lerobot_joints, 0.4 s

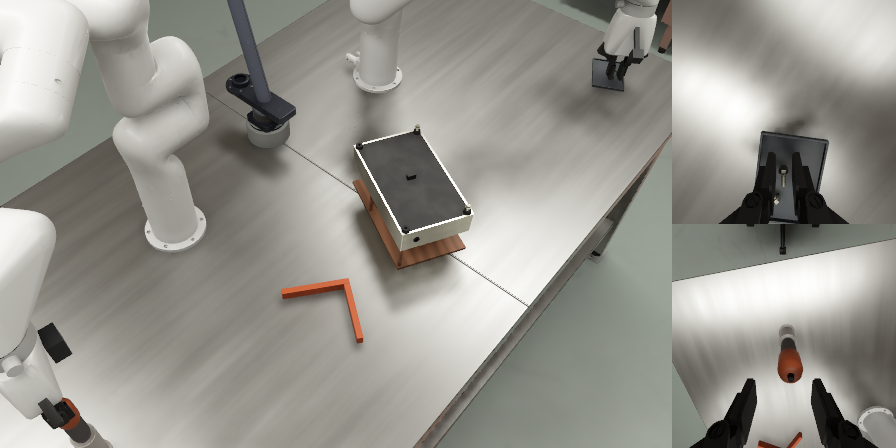R joints -1 2 -54 113 2 66 -136, 340 -718 246, 0 0 -100, -99 16 0, 55. L joints -21 42 -28 93 34 55 -119, 515 715 44, 9 -13 -99, -82 -57 0, 16. Camera 857 -725 1065, -41 46 -79, 74 67 0
{"right_j1.pos": -1.1, "right_j2.pos": 1.7, "right_j3.pos": -53.8, "right_j4.pos": 112.8, "right_j5.pos": 1.7, "right_j6.pos": 66.1, "right_j7.pos": -136.2, "right_grip.pos": 62, "left_j1.pos": -20.6, "left_j2.pos": 41.9, "left_j3.pos": -28.0, "left_j4.pos": 93.5, "left_j5.pos": 34.4, "left_j6.pos": 54.8, "left_j7.pos": -119.2, "left_grip.pos": 18}

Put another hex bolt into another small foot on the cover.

{"right_j1.pos": -1.1, "right_j2.pos": 1.7, "right_j3.pos": -53.8, "right_j4.pos": 112.8, "right_j5.pos": 1.7, "right_j6.pos": 66.1, "right_j7.pos": -136.3, "right_grip.pos": 62, "left_j1.pos": -20.8, "left_j2.pos": 42.8, "left_j3.pos": -27.3, "left_j4.pos": 93.4, "left_j5.pos": 34.8, "left_j6.pos": 53.9, "left_j7.pos": -119.8, "left_grip.pos": 18}
